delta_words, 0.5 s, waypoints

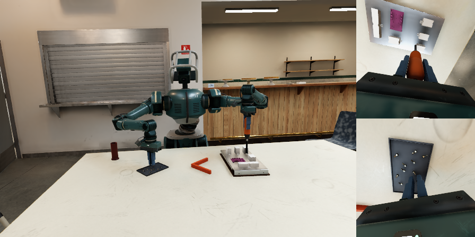R -160 435 1074, 0 100 0, -89 0 46, 9. L 386 270 1159, 0 100 0, -1 0 100, 34. Base. Camera 467, -1 18 98, 100 4 0

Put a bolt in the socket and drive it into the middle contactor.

R left 1 down 9 ccw 12 open 1 L left 1 down 5 tipaway 0 close 34 B500500500
